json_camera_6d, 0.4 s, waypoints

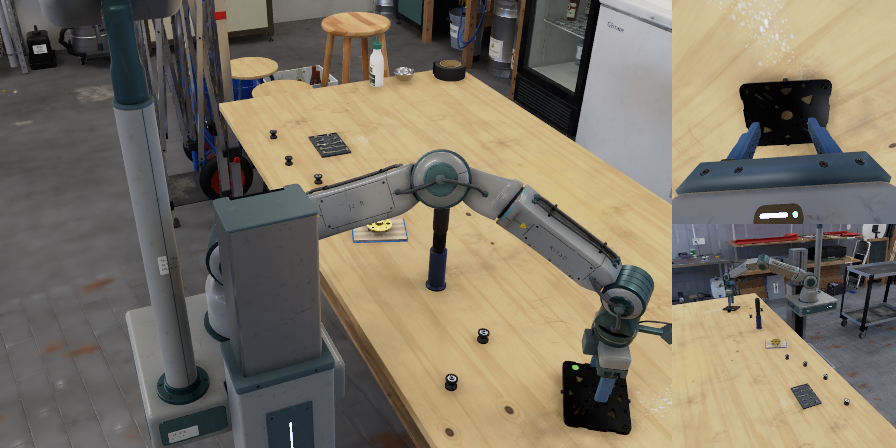R 482 282 1300, 3 77 64, -17 64 -75, 68. Base. Camera 1006, -1 -84 -54
{"arm": {"position": [0.482, 0.282, 1.300], "rotation": [0.985, 0.083, -0.151, -0.169, 0.635, -0.753], "gripper": 0.068}, "base": [0.000, 0.000, 0.000]}

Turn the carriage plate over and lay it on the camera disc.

{"arm": {"position": [0.480, 0.201, 1.262], "rotation": [0.985, 0.088, -0.149, -0.173, 0.512, -0.841], "gripper": 0.068}, "base": [0.000, 0.000, 0.000]}
